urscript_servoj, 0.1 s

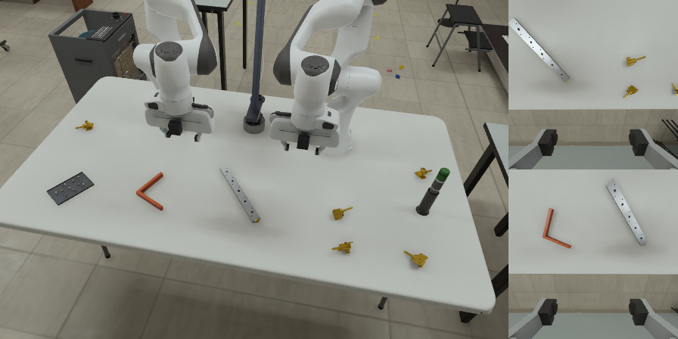R joints -3 -10 29 126 5 63 23, 506 -133 350, 0 0 -100, 0 100 0, 80. L joints -5 -20 20 137 8 62 10, 482 233 343, -1 0 -100, 0 100 0, 80. Camera 1295 226 1075, -69 -12 -72, -19 98 2
servoj([-0.0593, -0.1758, 0.5064, 2.1969, 0.0949, 1.1007, 0.3970]) # right
rq_move(0) # right
servoj([-0.0843, -0.3528, 0.3505, 2.3952, 0.1347, 1.0832, 0.1829]) # left
rq_move(0) # left

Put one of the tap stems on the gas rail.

rq_move(128) # left
